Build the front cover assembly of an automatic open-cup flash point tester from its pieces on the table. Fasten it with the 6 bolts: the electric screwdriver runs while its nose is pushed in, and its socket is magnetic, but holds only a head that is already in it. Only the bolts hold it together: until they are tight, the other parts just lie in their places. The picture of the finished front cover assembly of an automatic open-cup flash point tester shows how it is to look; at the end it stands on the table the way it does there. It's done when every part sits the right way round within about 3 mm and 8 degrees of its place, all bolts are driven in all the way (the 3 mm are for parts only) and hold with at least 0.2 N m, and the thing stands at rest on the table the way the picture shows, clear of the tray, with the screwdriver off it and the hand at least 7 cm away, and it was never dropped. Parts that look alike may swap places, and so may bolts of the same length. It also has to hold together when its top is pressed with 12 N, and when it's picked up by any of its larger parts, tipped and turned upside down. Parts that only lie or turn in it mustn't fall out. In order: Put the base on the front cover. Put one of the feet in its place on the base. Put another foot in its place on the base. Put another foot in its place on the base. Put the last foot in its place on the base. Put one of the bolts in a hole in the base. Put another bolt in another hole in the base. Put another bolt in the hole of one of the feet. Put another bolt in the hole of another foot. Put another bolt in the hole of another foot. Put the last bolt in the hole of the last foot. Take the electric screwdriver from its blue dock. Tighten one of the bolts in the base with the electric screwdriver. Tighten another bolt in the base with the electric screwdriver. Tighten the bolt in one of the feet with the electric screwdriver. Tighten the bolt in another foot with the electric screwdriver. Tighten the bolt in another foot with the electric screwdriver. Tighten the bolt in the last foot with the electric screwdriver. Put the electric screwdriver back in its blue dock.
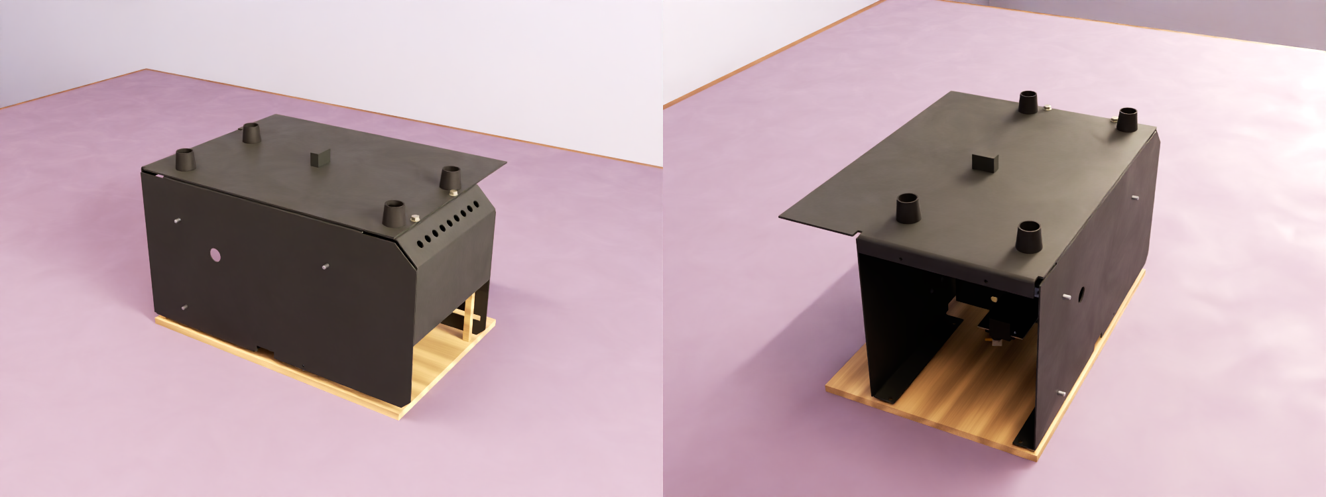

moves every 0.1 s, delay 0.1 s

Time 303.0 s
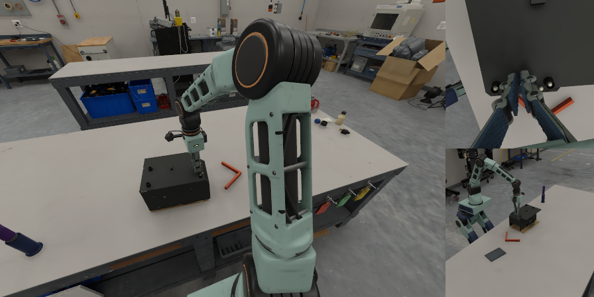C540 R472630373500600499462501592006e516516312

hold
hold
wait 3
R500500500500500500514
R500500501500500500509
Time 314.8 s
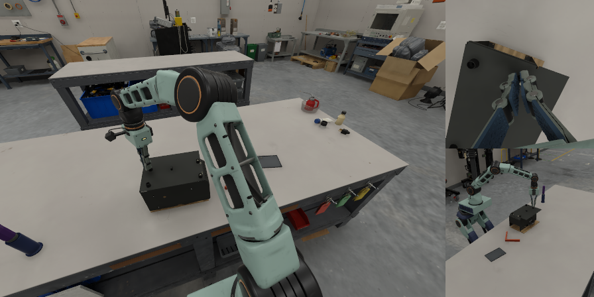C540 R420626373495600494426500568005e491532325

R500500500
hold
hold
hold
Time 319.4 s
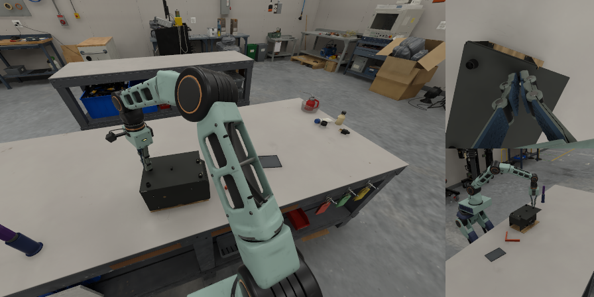C540 R420627373495600495426500568005e491532325

hold
R500500500
R501499500
R501499500499500500500
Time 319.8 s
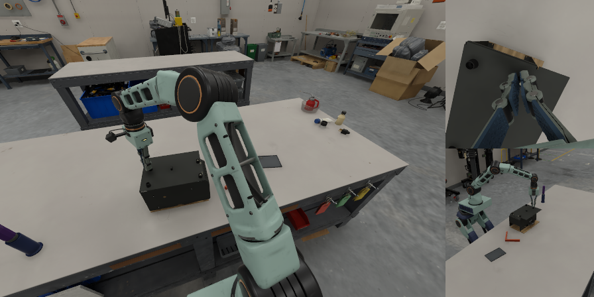C540 R420627373495600495426500568005e491532325

R501500500
hold
hold
hold
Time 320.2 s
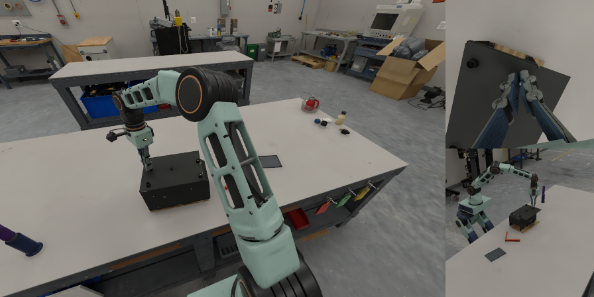C540 R421627373495600494426500568005e492532325

hold
hold
hold
hold
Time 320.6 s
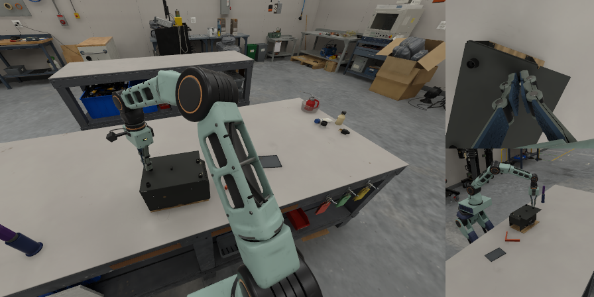C540 R421627373495600494426500568005e492532325

hold
hold
hold
R499499501
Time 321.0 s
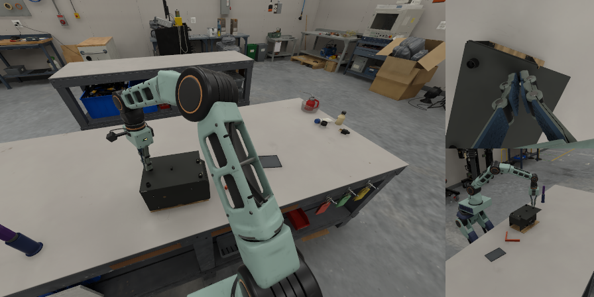C540 R421627373495600494426500568005e492532325

R498498501
R499499500
hold
hold
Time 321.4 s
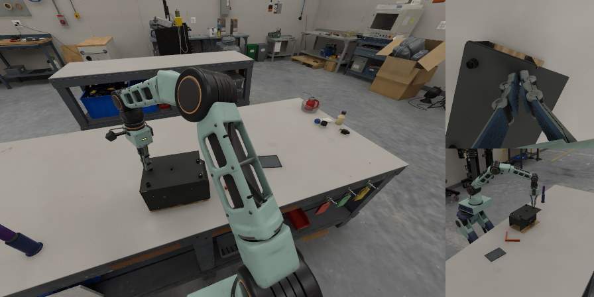C540 R420626373495600494426500568005e491533325

hold
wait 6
R500501499
hold
hold
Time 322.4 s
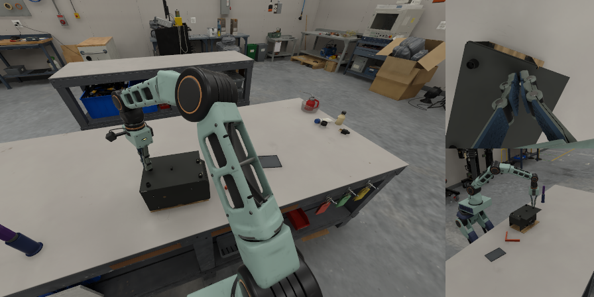C540 R420626373495600494426500568005e491533325

hold
hold
hold
hold
hold
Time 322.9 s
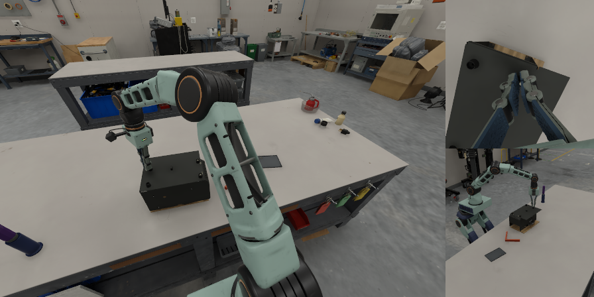C540 R420626373495600494426500568005e491533325

hold
hold
R500500500500500500514
R500500500500500500505
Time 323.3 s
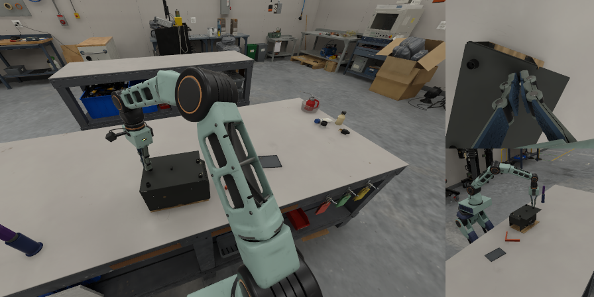C540 R420626373495600494426500568005e491533325

hold
hold
hold
hold
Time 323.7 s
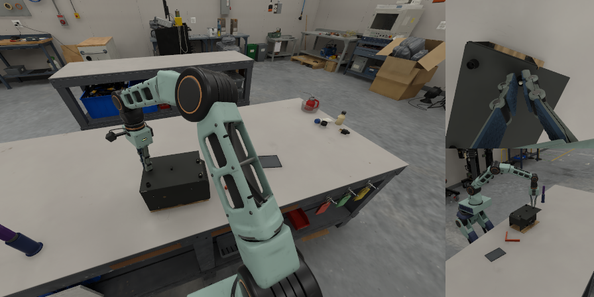C540 R420626373495600494426500568011e491533325

hold
hold
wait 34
R501498500
R501493500
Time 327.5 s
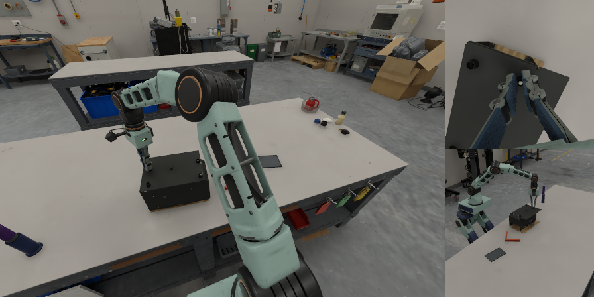C540 R420626373495600494426500568011e491533325

R505488501500502500500
R517486507500506500500
R530487513500510499503
R539493517500513499500
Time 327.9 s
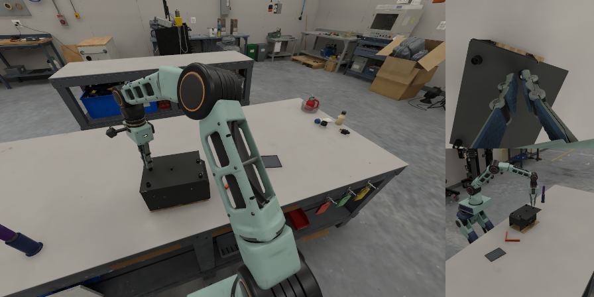C540 R426621375495600494431500572011e496529323

R543498519500515499500
R547500522499516498500
R547501522499516498503
R548502521500516498500
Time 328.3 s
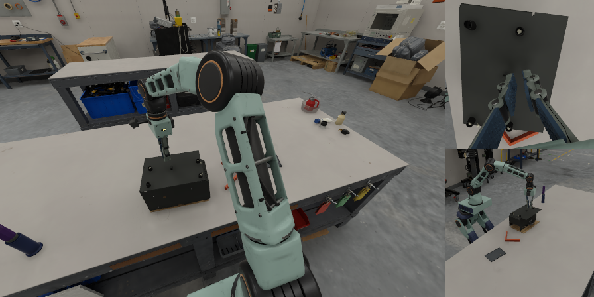C540 R442620382495600495446501584014e503526323

R550502520500516499500
R550501519500516499500
R549503516500516498504
R549502516500516498500
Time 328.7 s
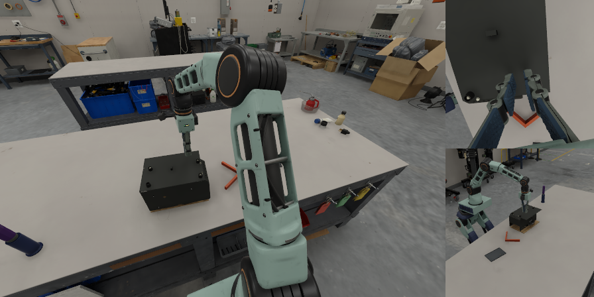C540 R464621390495600496468502595017e511523322

R550503517500516499500
R548508518500515499500
R546514518500515498500
R545518518500515498500
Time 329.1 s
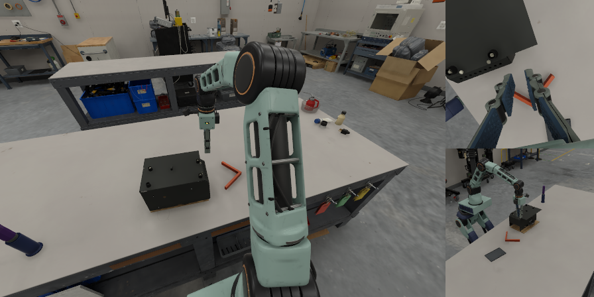C540 R485623397496600497491503600021e518523322

R543520518500515499500
R543522518500515499500
R542522519501515499500
R543522519501514499500
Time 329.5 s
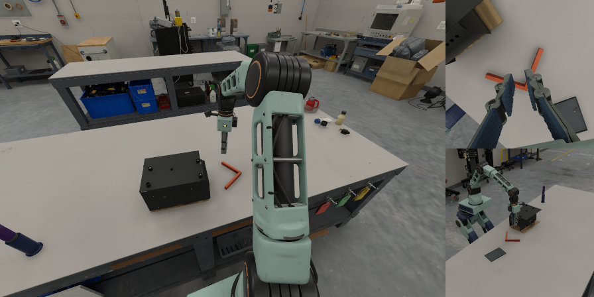C540 R505631405497600497514504599021e523527327

R542521518501514499500
R543520519501515499500
R543519519500514499500
R543521518500514499500
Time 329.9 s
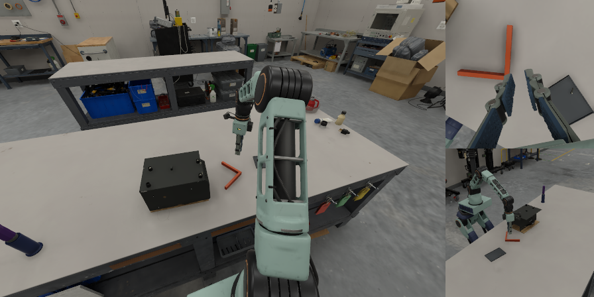C540 R524641413497600498536503593021e529535334

R544524519501515499500
R543524520501514499500
R543523521501514499500
R540520518501513499500
